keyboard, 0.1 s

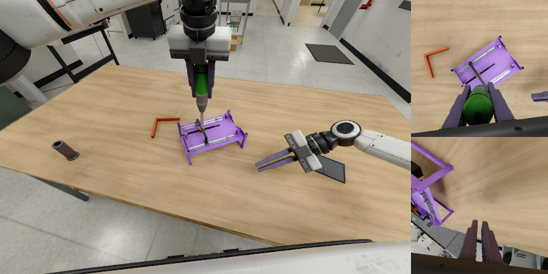R 200 467 255, -78 62 -7, 43 45 -78, 9. L -10 243 383, 1 98 20, 100 1 -10, 36. Base. Head -5 50. Camera 541, 0 76 65, 100 0 0

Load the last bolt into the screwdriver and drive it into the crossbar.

R> d17 f1 i6 q6 l2 L> a2 f3 w11 q1 x36
